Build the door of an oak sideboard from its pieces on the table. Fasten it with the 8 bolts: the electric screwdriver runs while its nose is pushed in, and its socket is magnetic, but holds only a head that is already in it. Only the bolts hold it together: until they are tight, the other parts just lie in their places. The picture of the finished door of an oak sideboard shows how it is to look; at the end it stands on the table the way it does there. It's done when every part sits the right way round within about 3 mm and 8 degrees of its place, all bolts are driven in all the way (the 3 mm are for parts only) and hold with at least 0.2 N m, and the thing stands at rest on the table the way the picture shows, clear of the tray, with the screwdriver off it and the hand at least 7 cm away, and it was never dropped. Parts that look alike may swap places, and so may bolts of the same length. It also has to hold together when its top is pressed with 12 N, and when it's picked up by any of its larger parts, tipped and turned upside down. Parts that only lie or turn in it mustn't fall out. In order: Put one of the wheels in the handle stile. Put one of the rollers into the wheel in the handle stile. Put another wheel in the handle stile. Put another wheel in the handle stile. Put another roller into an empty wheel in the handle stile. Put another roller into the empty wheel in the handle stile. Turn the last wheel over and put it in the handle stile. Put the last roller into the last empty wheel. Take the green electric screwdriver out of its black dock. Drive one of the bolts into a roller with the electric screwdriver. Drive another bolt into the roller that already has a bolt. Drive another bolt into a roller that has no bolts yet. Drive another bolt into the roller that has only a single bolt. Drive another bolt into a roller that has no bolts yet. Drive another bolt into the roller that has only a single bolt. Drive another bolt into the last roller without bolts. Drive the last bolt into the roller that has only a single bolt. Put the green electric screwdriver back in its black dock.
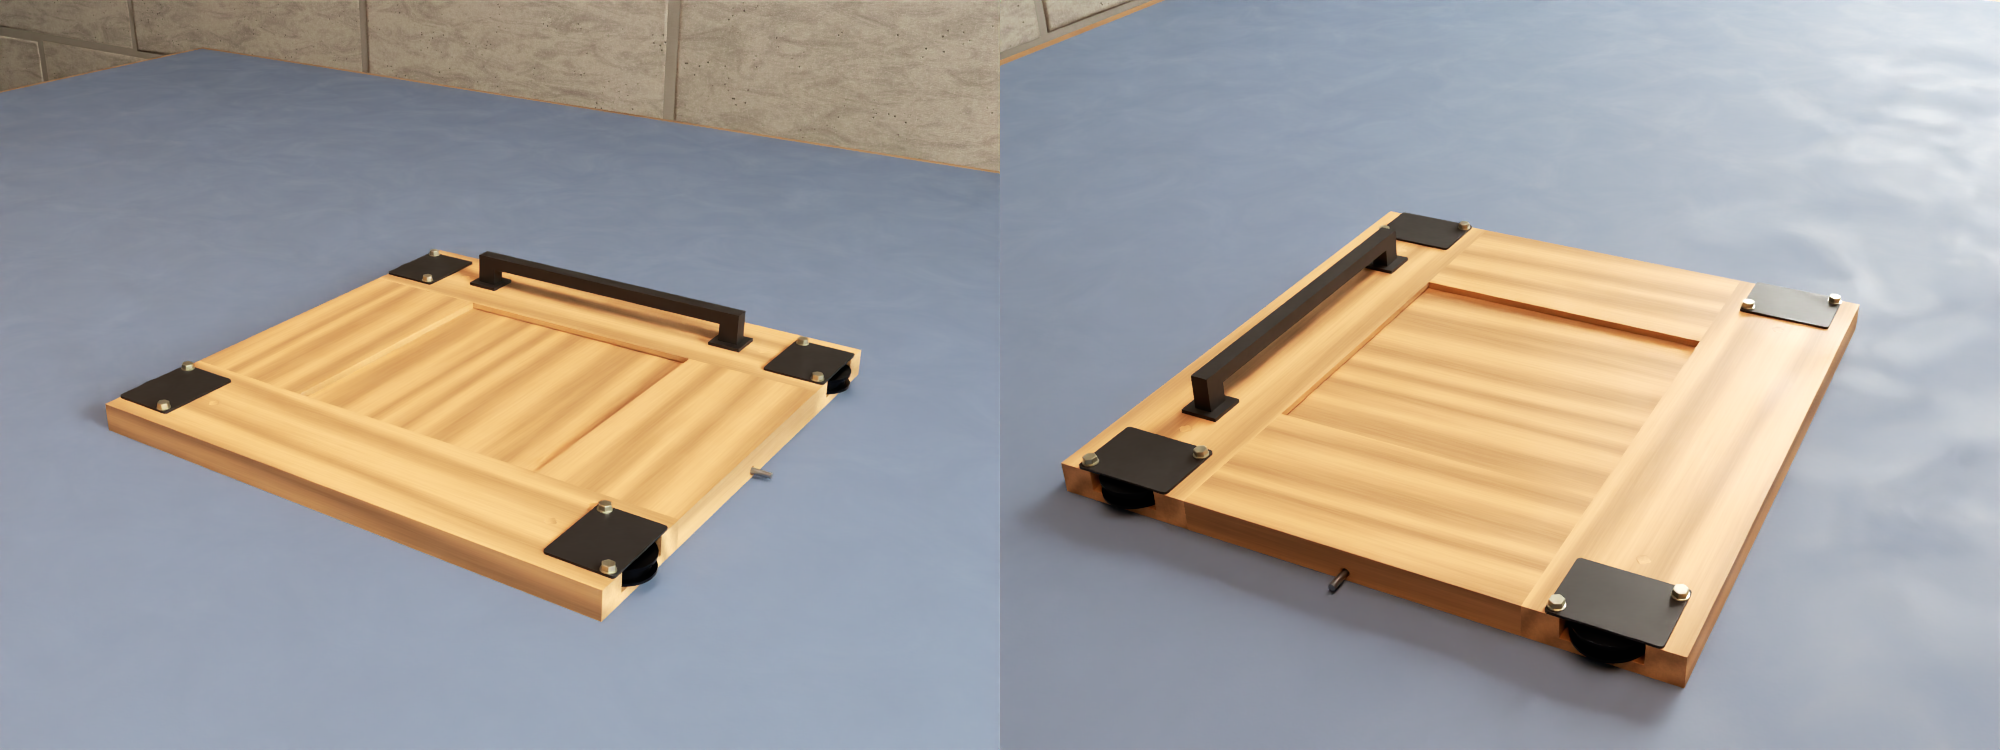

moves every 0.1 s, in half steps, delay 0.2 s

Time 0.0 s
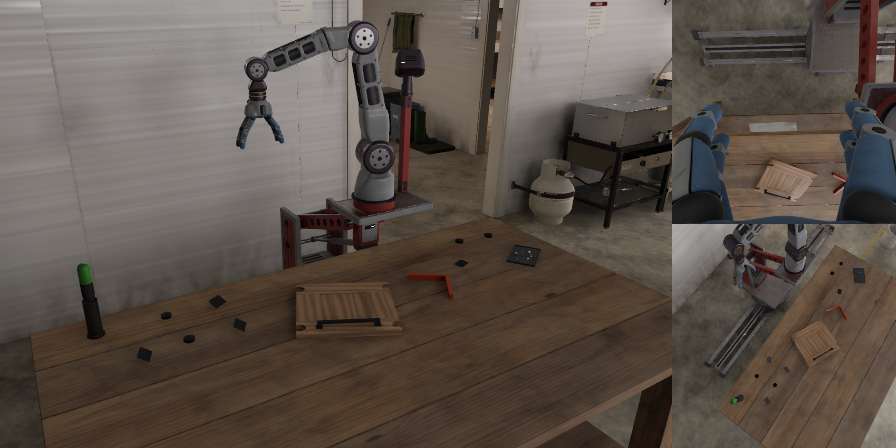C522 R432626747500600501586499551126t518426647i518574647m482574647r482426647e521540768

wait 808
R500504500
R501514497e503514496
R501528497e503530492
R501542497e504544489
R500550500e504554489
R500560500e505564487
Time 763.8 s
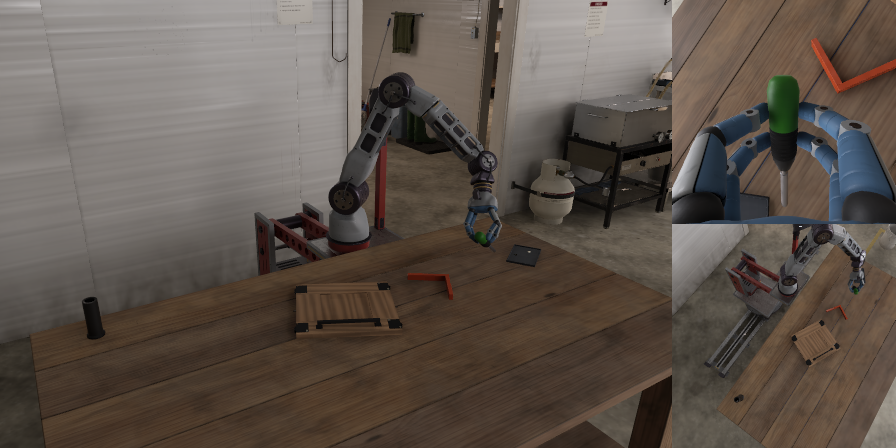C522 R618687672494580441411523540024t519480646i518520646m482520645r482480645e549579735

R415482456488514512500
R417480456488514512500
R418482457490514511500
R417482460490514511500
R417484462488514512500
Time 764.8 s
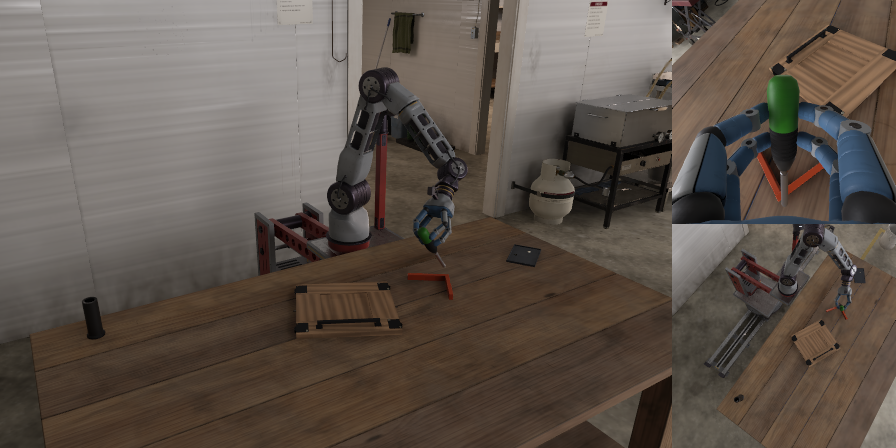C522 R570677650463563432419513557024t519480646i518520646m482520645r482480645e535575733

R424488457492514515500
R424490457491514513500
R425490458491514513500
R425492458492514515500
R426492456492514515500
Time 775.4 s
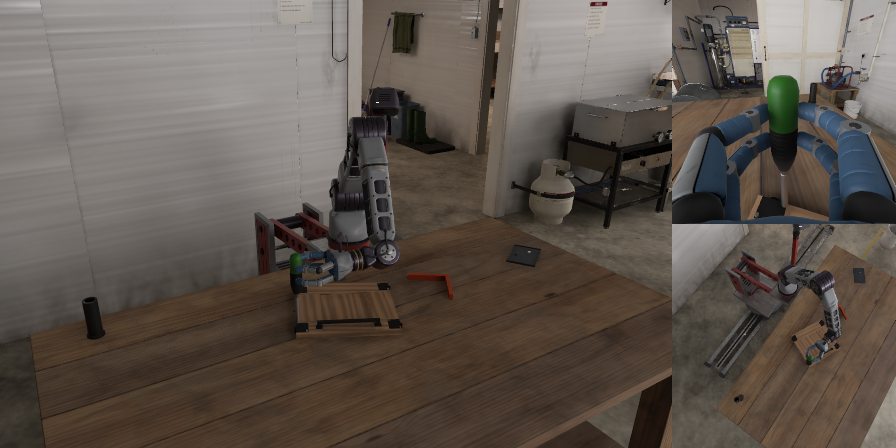C522 R475676592406503465465498594023t518481646i518520646m482520645r482480645e523603675

R502500499
hold
R500504500
hold
hold
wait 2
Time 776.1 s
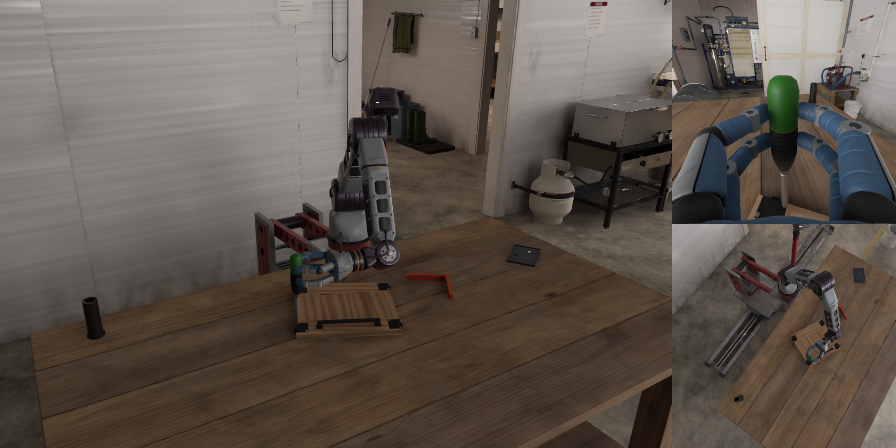C522 R475676592406503465465498594023t518481646i518520646m482520645r482480645e523603675

hold
hold
Rt501531484
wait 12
Rt499531484
hold
hold
hold
hold
hold
hold
hold
hold
R500504500
R500508500
R500510500
hold
Rm500460477
hold
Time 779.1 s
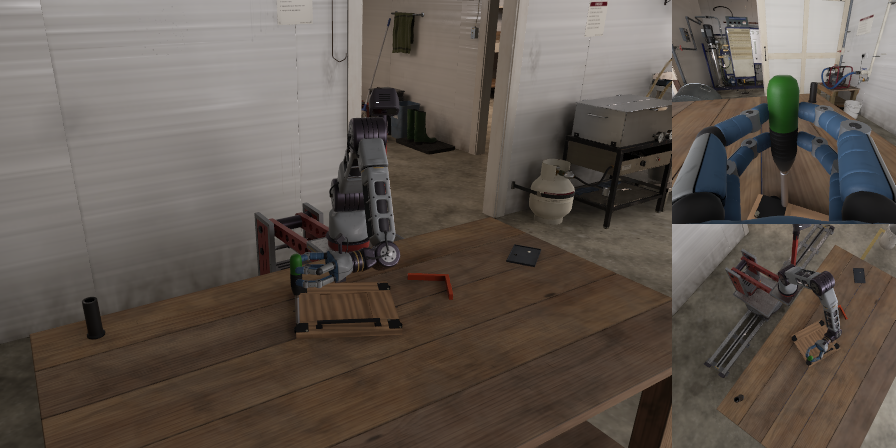C522 R475677592406503465465499594023t518481646i518520646m482520645r482480645e524603674

hold
hold
hold
R500506500t500531484
hold
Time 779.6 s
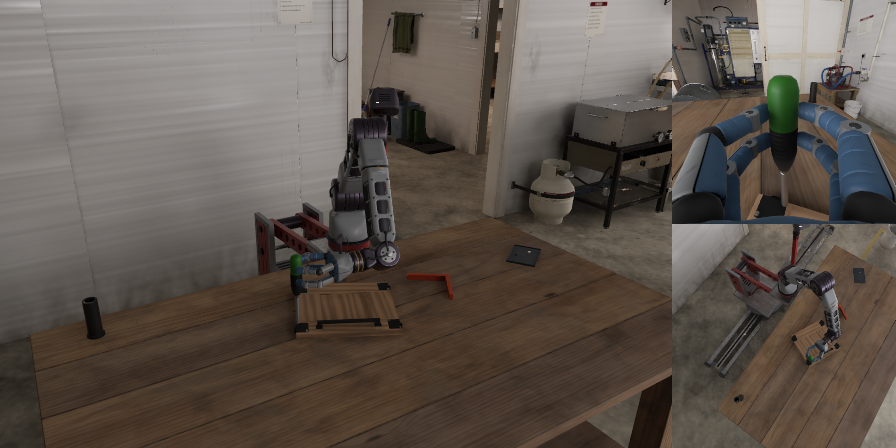C522 R475677592406503465465498594023t518481646i518520646m482520645r482480645e524603674

hold
hold
hold
hold
hold
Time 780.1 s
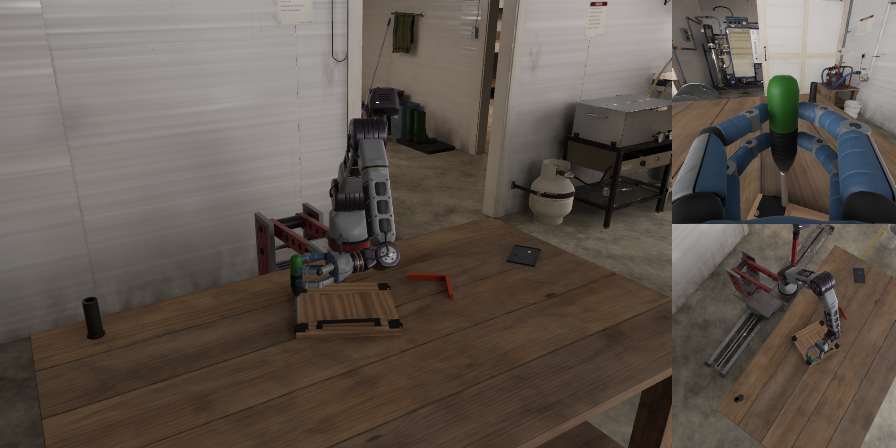C522 R475677592406503465465498594023t518481646i518520646m482520645r482480645e524603674

R500506500
hold
hold
hold
hold
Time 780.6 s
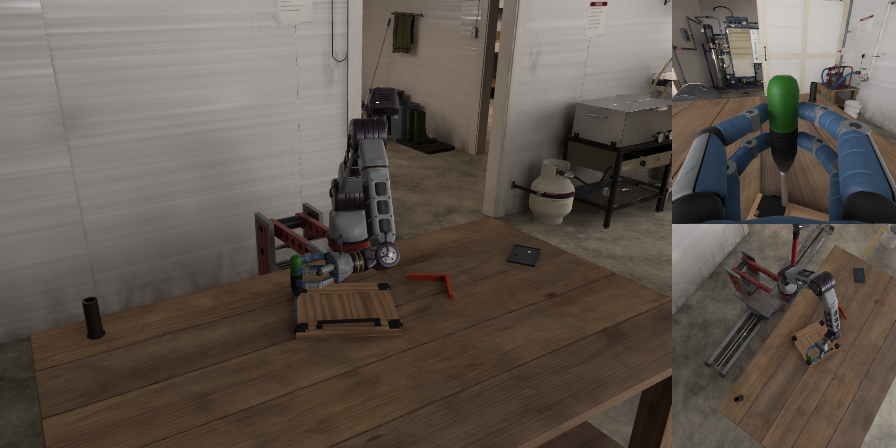C522 R475677592406503465465498594023t518481646i518520646m482520645r482480645e524604674

hold
hold
hold
R498506501
hold
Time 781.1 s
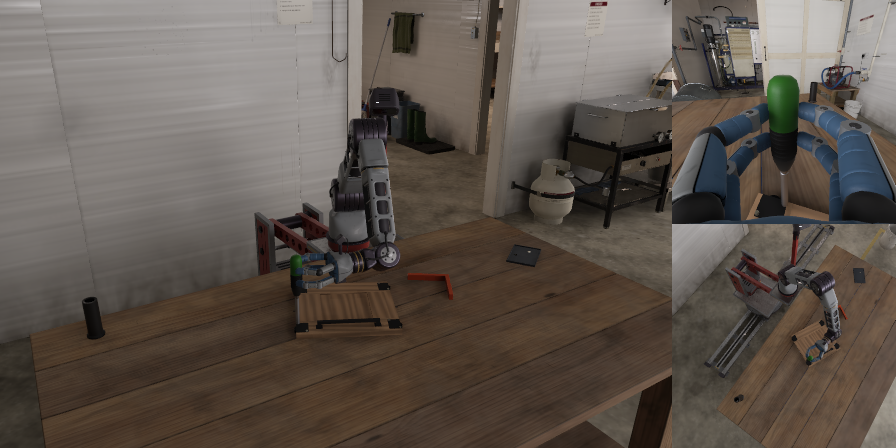C522 R475677592406503465465498594023t518481646i518520646m482520645r482480645e524604674

R500506500
hold
hold
hold
hold
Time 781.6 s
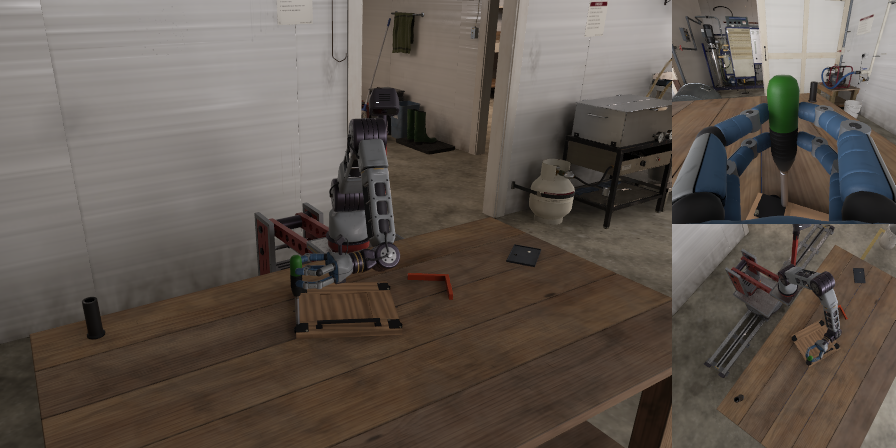C522 R475677592406503465465499594023t518481646i518520646m482520645r482480645e524604674

Rt500528485i500454471m500457474r500537479
R499506503t500526487i500452469m500455472r500535482
Ri500453470m500456473r500536480
Rt500528486i500455472m500457474
Ri500456473m500459475r500539478
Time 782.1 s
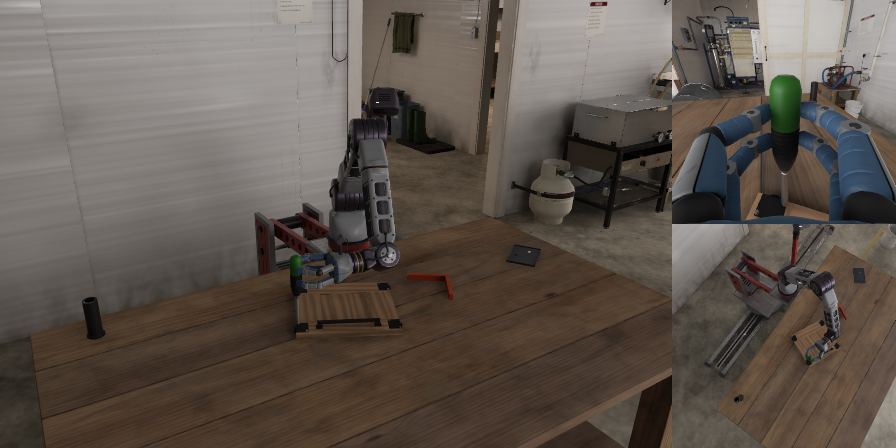C522 R475677592406503465465499594024t518482645i518522647m482521647r482482644e524604674

Rt500529485m500459476
hold
hold
hold
hold
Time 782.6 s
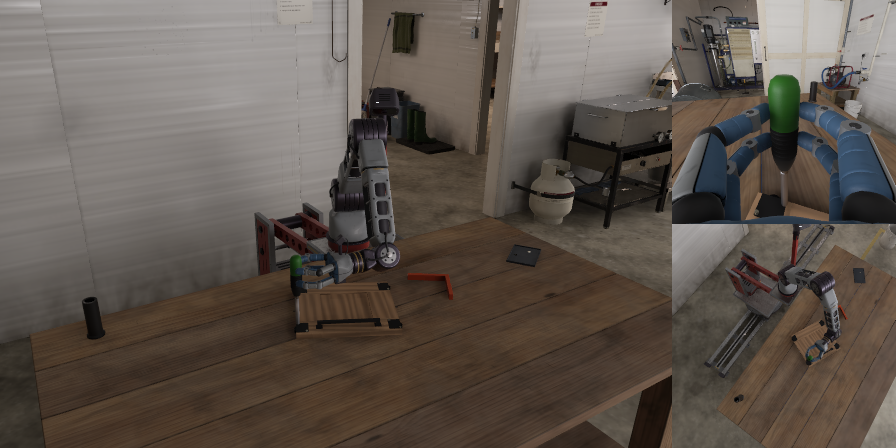C522 R475677592406503465465499594024t519481645i518521646m482520646r482481645e524604674

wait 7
Rr500538479
hold
Rm500459475
hold
hold
hold
Ri500456472
hold
hold
Ri500457473
hold
hold
hold
hold
hold
R499500498
R501496497
R501498497502500499500i501456473
Rr501538479
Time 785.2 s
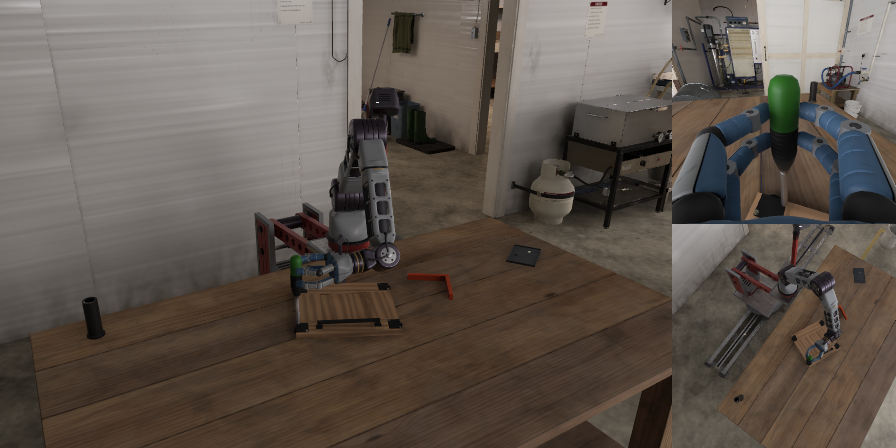C522 R475677592406503465465498594023t519481645i518521646m482520646r482481645e524604674

Rr501538479
Rm501459475r501538479
Rm501459475r501538479
Rm501459475r501538479
Rm501459475r501538479
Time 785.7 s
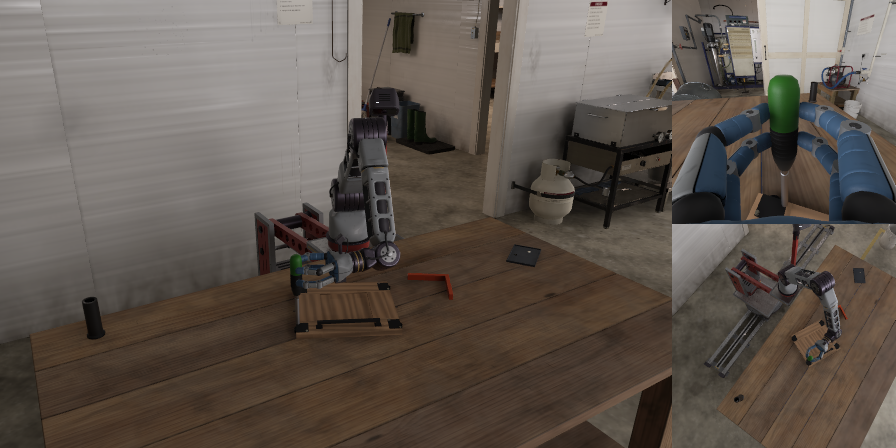C522 R475677591406503465465498594023t519481645i518521646m482520646r482481645e524603674

Rm501459475r501538479
Rm501459475r501538479
Rm501459475r501538479
Ri501456473m501459475r501538479
Ri501456473m501459475r501538479
Ri501456473m501459475r501538479
Ri501456473m501459475r501538479
Ri501456473m501459475r501538479
Ri501456473m501459475r501538479
Ri501456473m501459475r501538479
Ri501456473m501459475r501538479
Ri501456473m501459475r501538479
Ri501456473m501459475r501538479
Ri501456473m501459475r501538479
Rt500515494i501475489m501477490r501521492
Rt500499500i500499500m500499500r500501500
Ri500501500m500501500r500501500
Rr500500499
Rt500500499
Ri500500499m500500499r500499500
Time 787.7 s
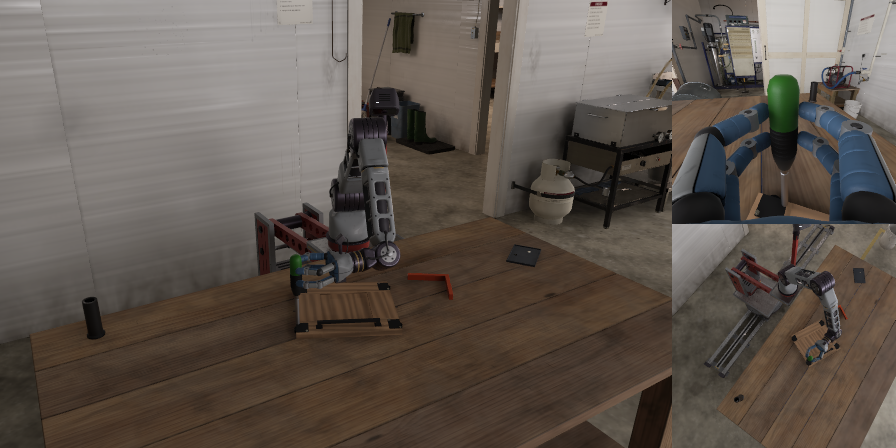C522 R475677591406503465465498594028t519479646i518523647m482522646r482479646e524603674

Rt500496500i500504500m500504500r500496500
Rt500492501i500507500m500507500r500492501
Rt500492501
Rt500496501
Ri500501500
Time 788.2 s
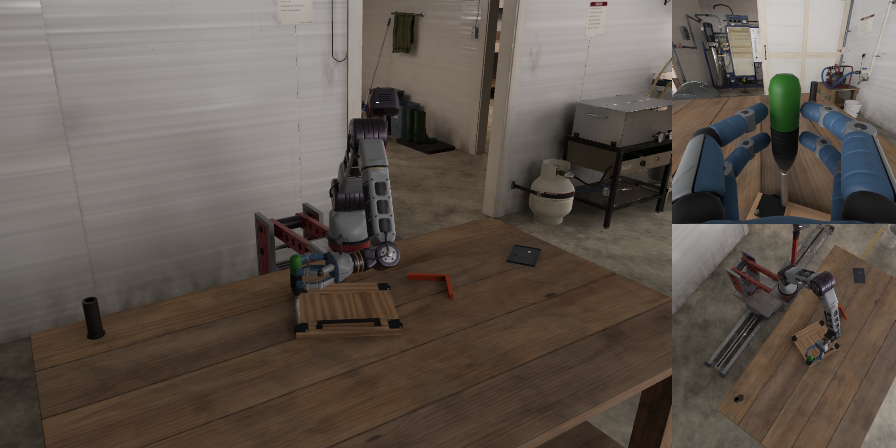C522 R475677591406503465465498594033t519476645i518525646m482525646r482476645e524603674

hold
hold
hold
hold
hold
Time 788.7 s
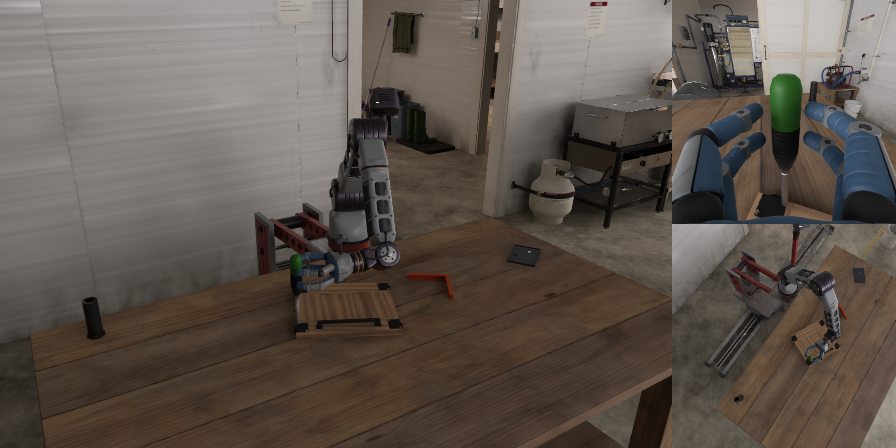C522 R475677591406503465465498594043t519471647i518530646m482530646r482470646e524603674

hold
hold
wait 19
R500500500498500501500
R498502501495500504500
R498502501494500505500
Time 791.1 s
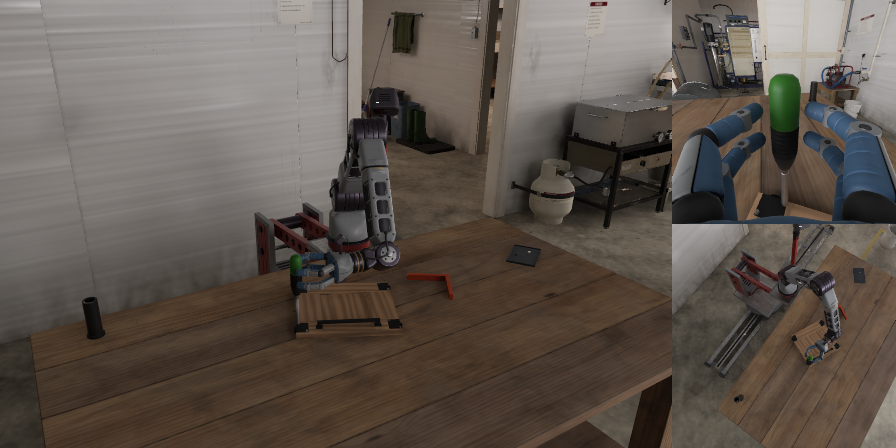C522 R475677591406503465465498594043t519471647i518530646m482530646r482470646e524603674

hold
R500500500
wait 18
Rt500503500i500498500m500498500r500502500
Rt500506500i500494500m500495500r500505500
Rt500509500i500491500m500492500r500509500
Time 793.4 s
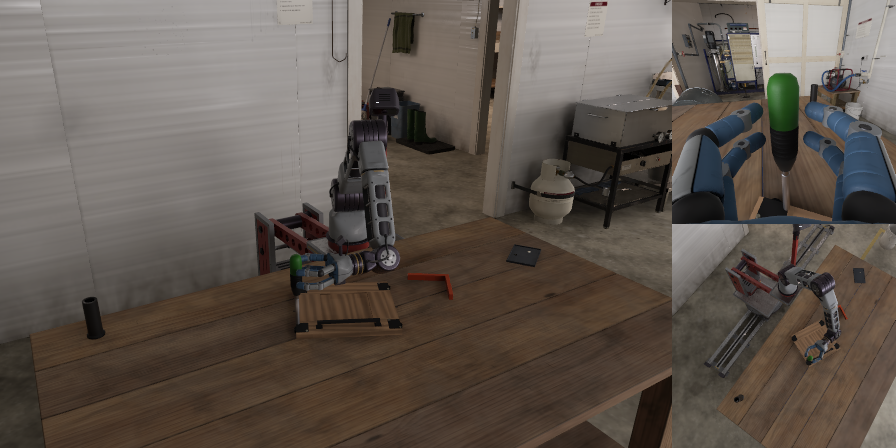C522 R475677592406500465465500594043t519471647i518530646m482530646r482470646e524605673

Rt500510500i500490500m500490500r500511500
Rt500505500i500489500m500489500r500511500
Rt500508497i500489496m500490497r500509497
Rt500520491i500472487m500474488r500525488
Rt500531483i500459476m500460477r500540476
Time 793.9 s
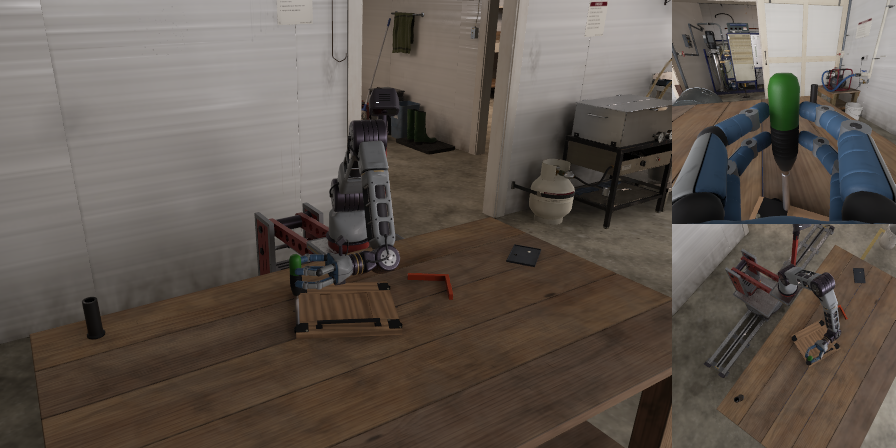C522 R475677592406500465465500594028t519478648i518523648m482522647r482479647e524605673

Rt500532483i500458475m500459476r500541475
hold
Rt500530484
Rr500540477
hold
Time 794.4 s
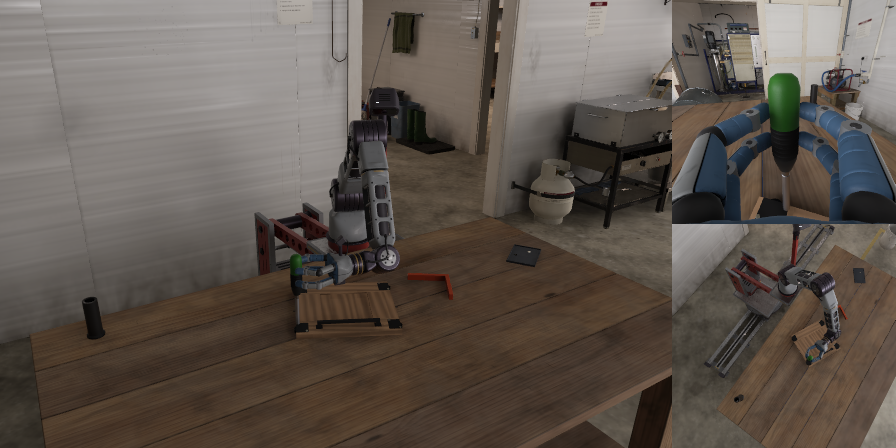C522 R475677592406500465465500594025t519481646i518521646m482521646r482480645e524605673

hold
hold
hold
Rm500459476
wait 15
R497500499501500497500
R491498495503500492500
R480498492506500484500
R470498488508500476500i500458475
R462500485510500471500
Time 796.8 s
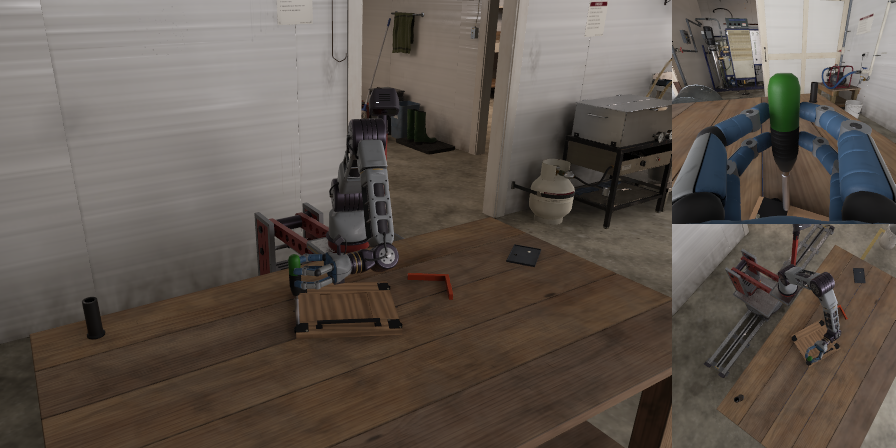C522 R474677591406502465465500594025t519481646i518521646m482521646r482480646e523604674

R461502483512498470500
R462502485512498470500
R464504486510500471500
R468504489508500476500
R475500490507500481500
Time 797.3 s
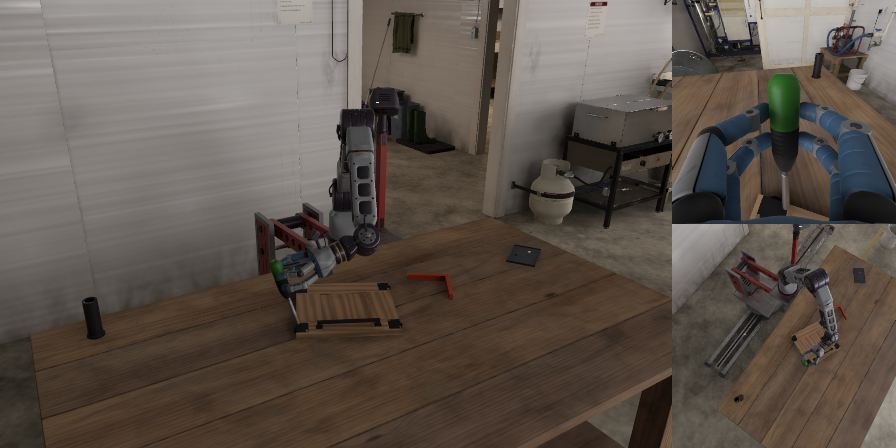C522 R464678587411532467465499594024t519481646i518521646m482521646r482480646e516598680

R480494492505500487500
R486490493503498492500
R487484495500498496500
R487478495
R489480496
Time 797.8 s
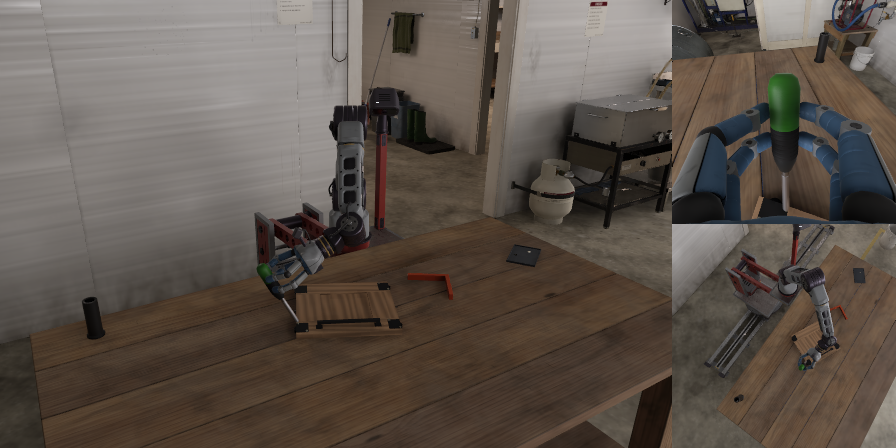C522 R458678585416545469465500594025t519481646i518521646m482521646r482480646e511596682

R495488498
hold
R501498502
hold
hold
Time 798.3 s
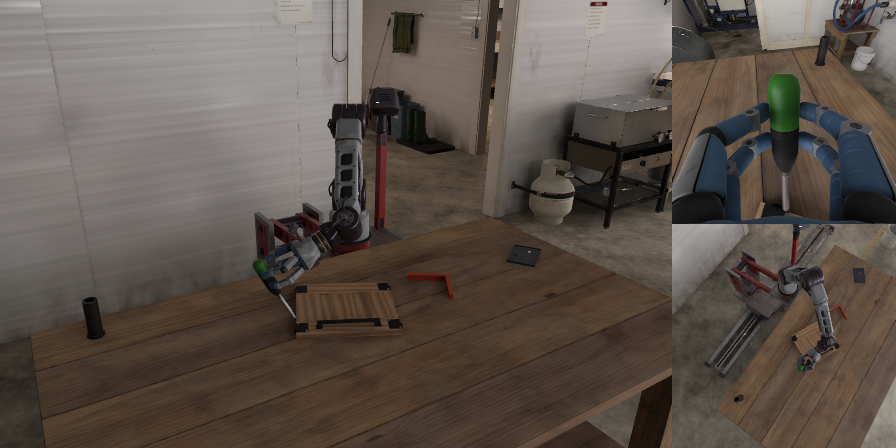C522 R456675584417545468465500594025t519481646i518521646m482521646r482480646e510594683

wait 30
Rm501459475
hold
hold
hold
hold
hold
hold
hold
hold
hold
hold
hold
hold
Rm501459476
Rm501459476
Rm501459476
Rm501459476
Rm501459476
Rm501459476
Rm501459476
Ri501457474r501540477
Rr501540477
Rt499530485m501459476
Rm501459476
Rm501459476
Rm501459476
Rm501459476
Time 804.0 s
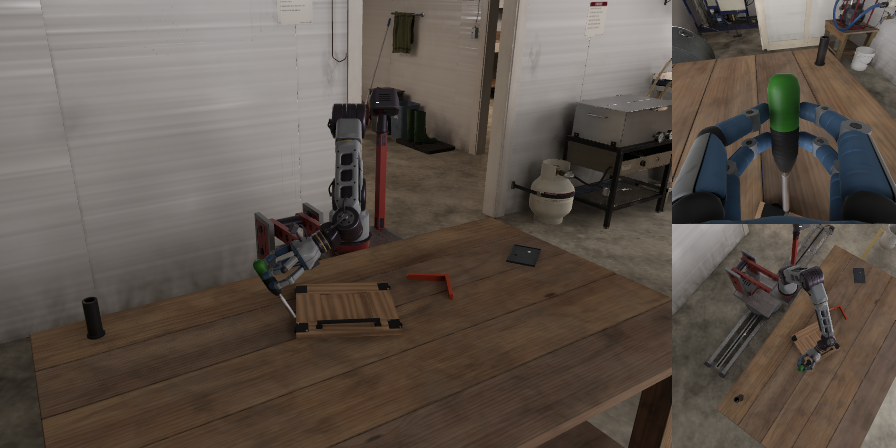C522 R456675584416545468465500594024t518480646i518521646m482521646r482480646e510594683

Rm501459476
Rm501459476
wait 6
R504496503502504499500
R512492512502512499500
R525490524502520499500
R538494537504532498500
R548498550505542496500
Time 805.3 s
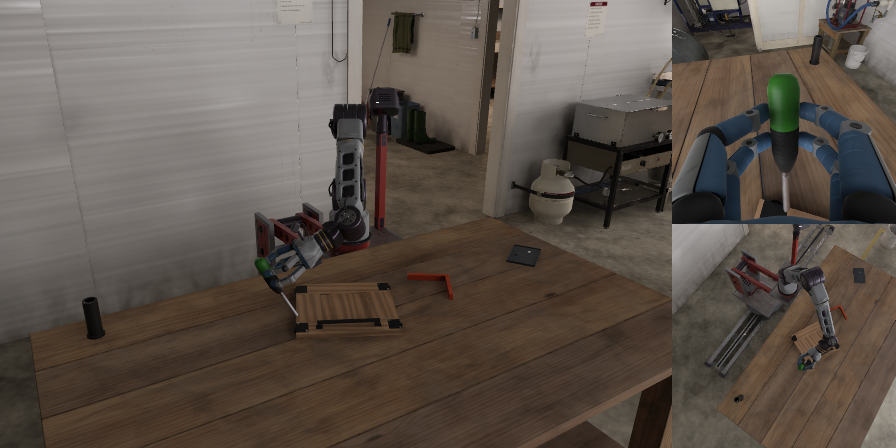C522 R457674586415546472468500595024t518480646i518521646m482521646r482480646e510595683

R555500560505550491500
R554500567505554487500
R554506572505556482500
R552510577501556479500
R555512582500556476500
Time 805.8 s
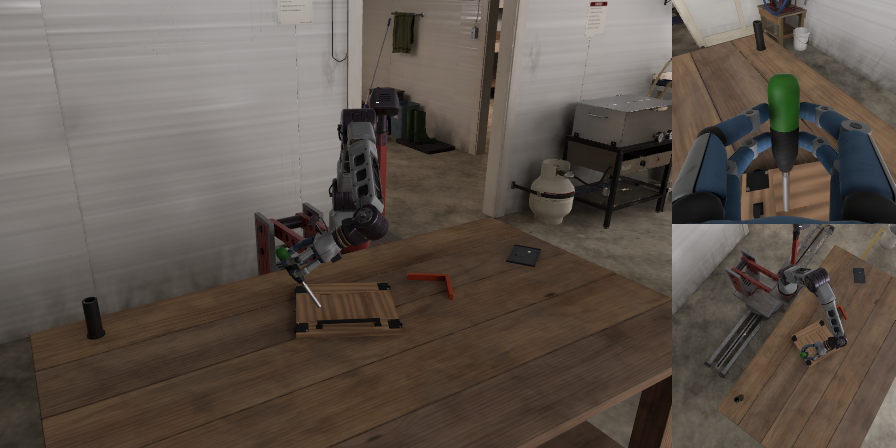C522 R470674600414551507507497600024t518480646i518521646m482521646r482480646e516597680

R556514584497554475500
R558516583493552477500
R560518584491550476500
R562520583489546477500
R564520583487544477500
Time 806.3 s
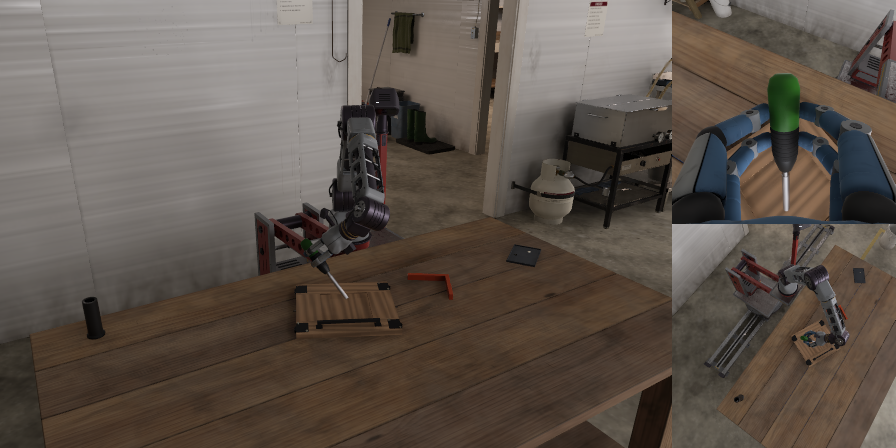C522 R485678623440568542552494585024t518480646i518521646m482521646r482480646e516595682

R567520579486544480500
R568518578484544481500t501530485
R574522576482542482500
R577522574482540482500
R579524569481538484500
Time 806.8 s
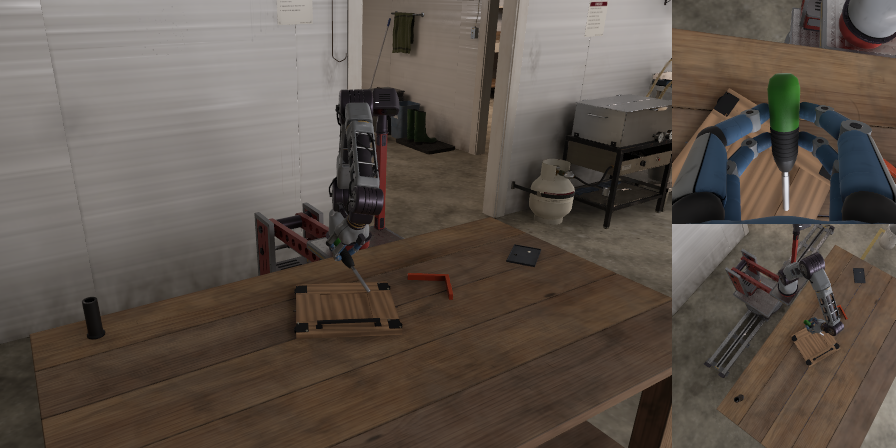C522 R506685647476583550582490556024t518480646i518521646m482521646r482480646e515586696

R580524566481538487500
R583524562481538489500
R585522557480538490500
R588522553480538492500
R590522550481538493500
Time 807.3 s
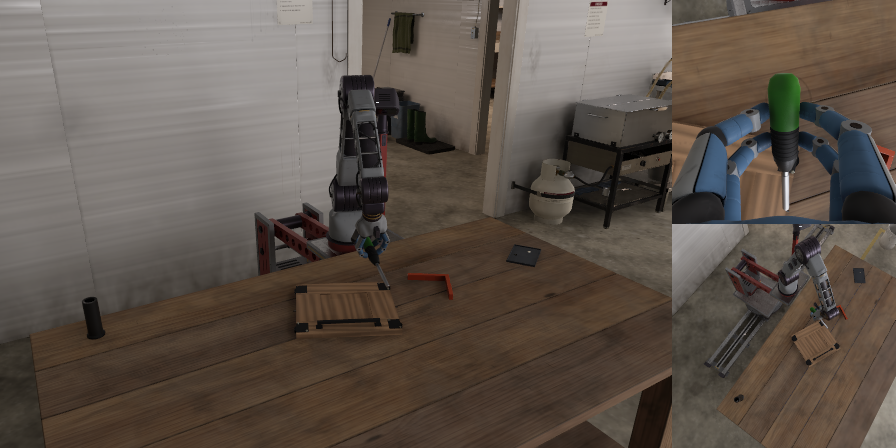C522 R529693664501593538595488527024t519480646i518521646m482521646r482480646e516578713

R592522545480538496500
R595520541480536496500
R598520538480536496500
R599520535483538497500
R600518532484538499500
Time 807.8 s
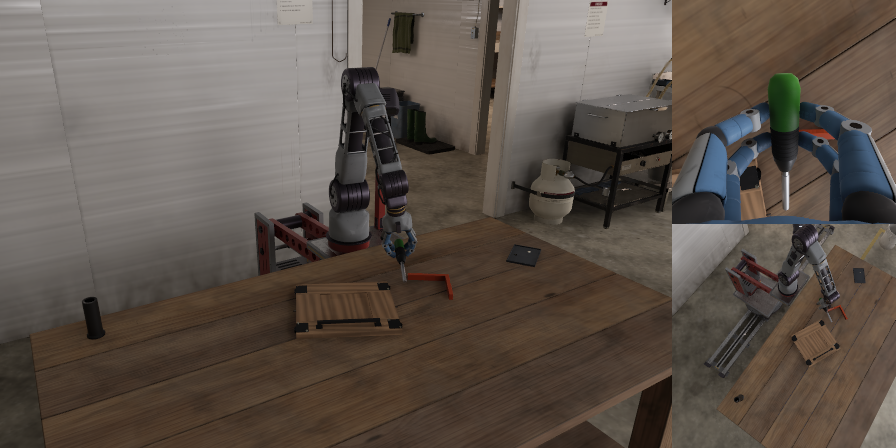C522 R554699676514597518599487497024t519480646i518521646m482521646r482480646e519574728

R601518530487538500500
R602514527488538499500
R602512524491538500500
R604506519495540498500
R608502513496542497500
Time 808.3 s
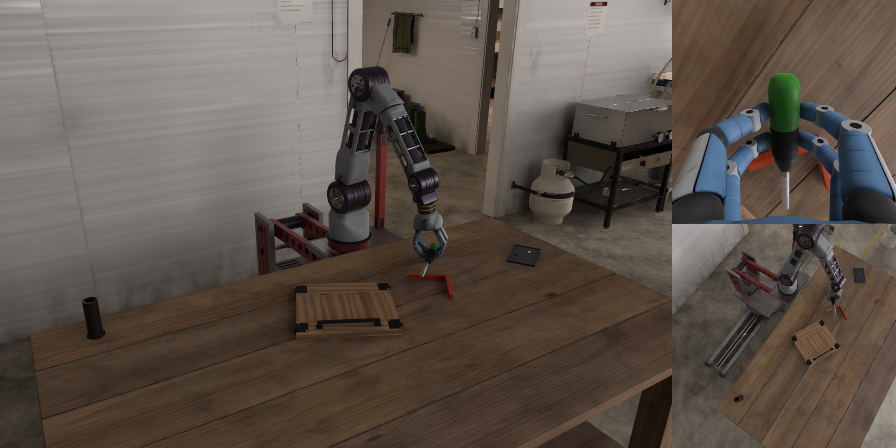C522 R581704683515599499592485465024t519480646i518521646m482521646r482480646e527574732

R609498510499542494500
R609494506502542490500
R606488498504544489500
R603484493505544487500
R604480490504546485500
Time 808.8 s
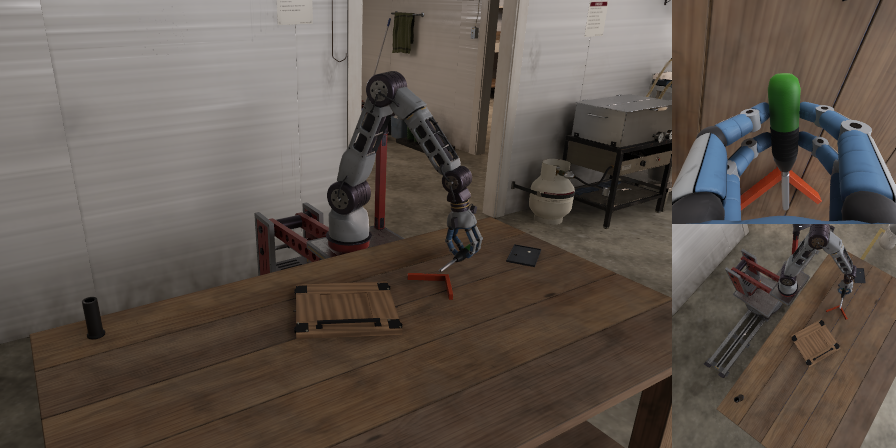C522 R611704685517598492571482432024t519480646i518521646m482521646r482480646e541578729

R604476490503550483500
R603474488502552481500
R598474487501552479500
R588478485499550479500
R575480486497548479500
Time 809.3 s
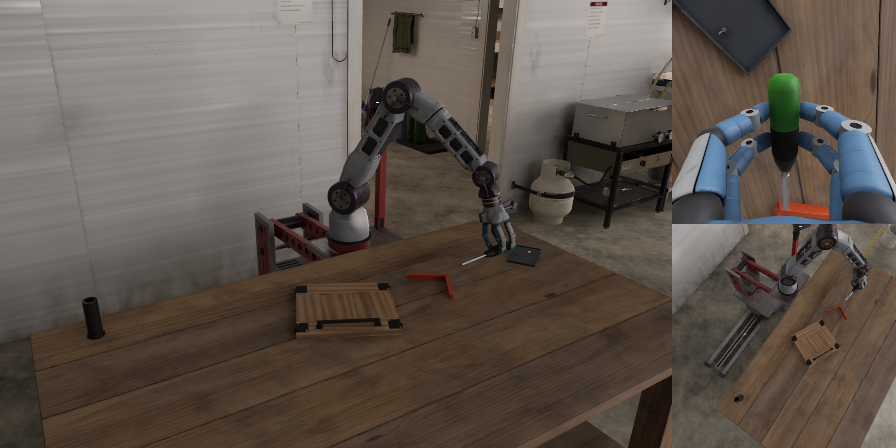C522 R636699682525596486535477409024t519480646i518521646m482521646r482480646e554583727

R565482487495546480500
R557482488494544483500
R550482489492542484500
R547484491490542485500
R546482494491544486500
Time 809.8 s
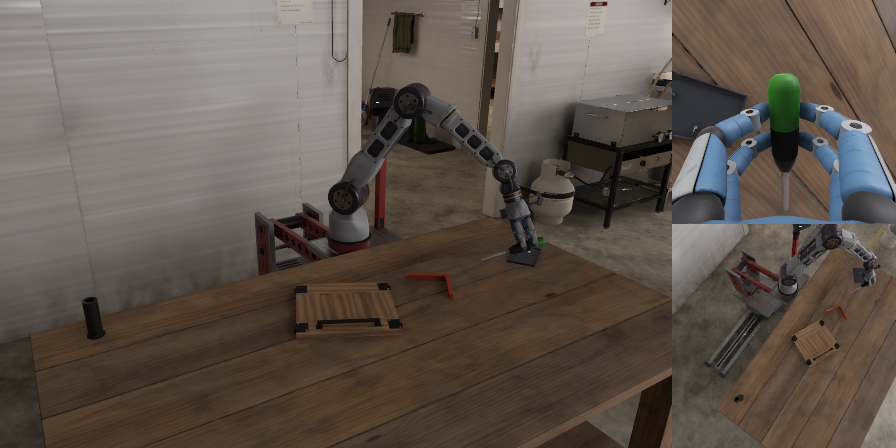C522 R657694677532590470489472405024t519480646i518521646m482521646r482480646e563587728

R545484496489546487500
R544484499487550486500
R543488502486554489500
R542488504485556492500
R539490508486554493500
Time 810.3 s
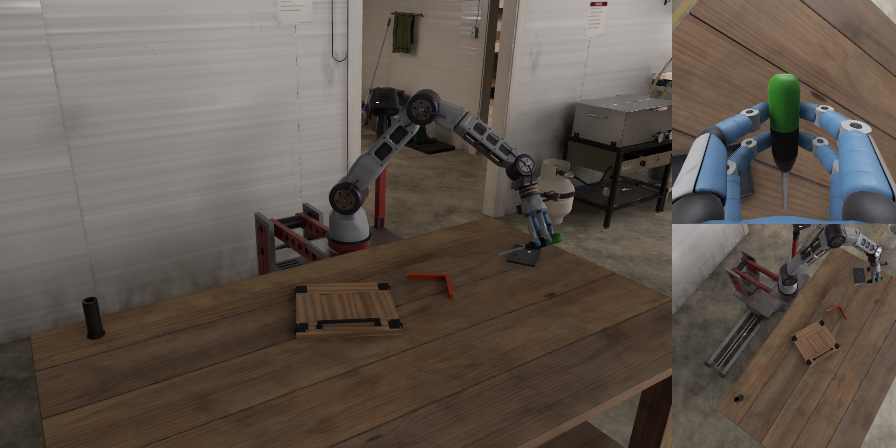C522 R670690675524581447443467425024t519480646i518521646m482521646r482480646e573593731

R536492511487552495500
R533496513488548499500
R528500513489544501500
R524502513492540502500
R521504512495534503500
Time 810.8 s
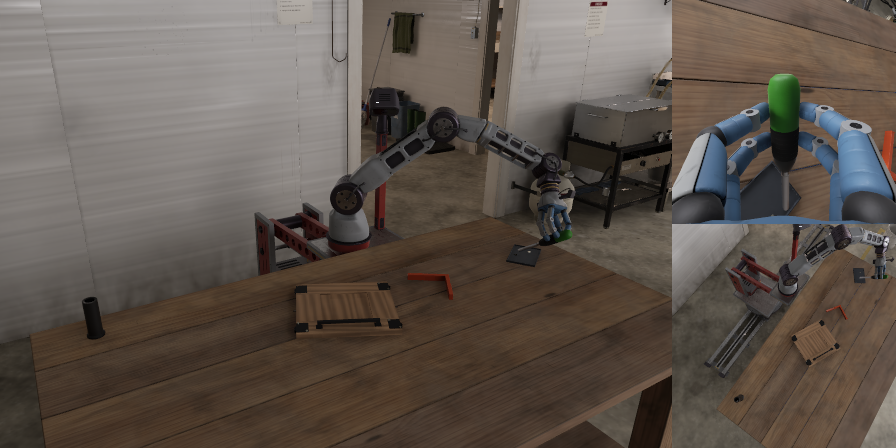C522 R679687676497573432414463464024t519480646i518521646m482521645r482480646e591609735

R519506513496530502500
R516510515499528503500
R511516515499524503500
R505518511498514501500
R500516509498506501500
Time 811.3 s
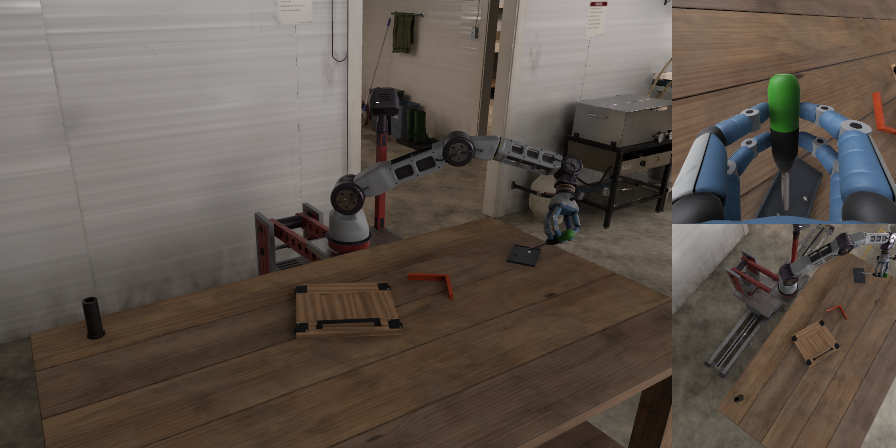C522 R684689680475570433408461493024t519480646i518521646m482521645r482480646e605630736

R498508505
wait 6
Rr500540478
hold
hold
hold
Rt499530484
